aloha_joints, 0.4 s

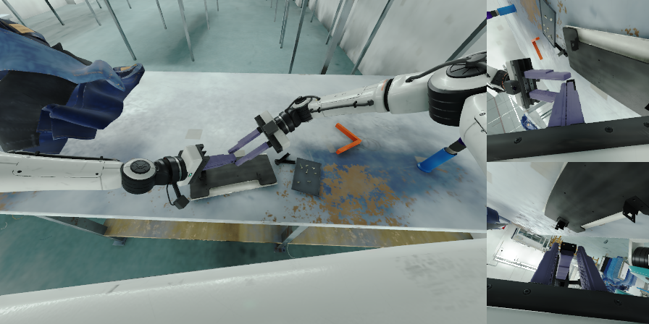R joints 93 27 -132 71 7 60 -136, 471 -16 112, -27 86 -44, -88 -41 -26, 36. L joints 89 45 -123 119 162 18 174, 464 -1 113, 46 -76 -46, 0 51 -86, 0. Torso joints 332. Base. Head -6 54. Camera 143 -7 532, 59 -6 -81, -10 -99 0
[1.546, 0.786, -2.142, 2.085, 2.821, 0.316, 3.030, 0.00, 1.631, 0.472, -2.304, 1.245, 0.121, 1.042, -2.368, 0.28, 0.332, 0.000, 0.000, 0.000, -0.105, 0.942]

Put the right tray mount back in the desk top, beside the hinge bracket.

[1.605, 0.791, -2.162, 2.113, 2.842, 0.312, 3.014, 0.00, 1.674, 0.613, -2.217, 1.251, -0.019, 1.163, -2.266, 0.28, 0.317, 0.000, 0.000, 0.000, -0.105, 0.942]
